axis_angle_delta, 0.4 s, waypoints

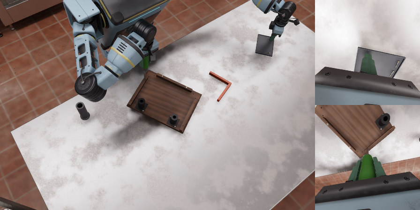R 336 -113 975, -3 -1 -100, -1 -100 1, 33. L 496 668 782, 0 0 -100, 61 -79 0, 0. Base. Camera 986 -524 1961, -39 29 -88, 59 81 1

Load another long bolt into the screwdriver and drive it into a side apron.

right position: 0.0 0.0 0.4; rotation: 0.06 -0.99 -0.11 2.3; gripper: 0.0
left position: -1.0 -0.1 1.5; rotation: 0.00 0.00 -1.00 9.6; gripper: 2.6
base: 0.0 0.0 0.0
